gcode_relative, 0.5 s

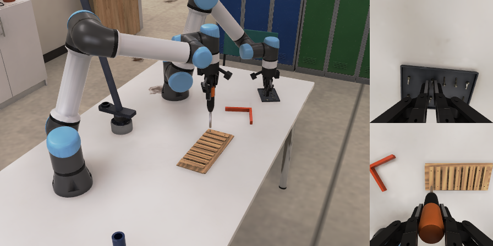R 392 134 216, 2 2 -100, -2 -100 -2, 33. L 514 610 28, 0 1 -100, -55 83 1, 8. Camera 1014 -1300 1013, -40 76 -52, 89 45 -2

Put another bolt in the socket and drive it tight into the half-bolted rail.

T1 G91 G1 X0.0 Y0.0 Z0.0 A0.0 B0.0 C0.0 S14.7
T2 G91 G1 X-1.1 Y-0.9 Z-1.0 A0.0 B-0.1 C-0.6 S3.1
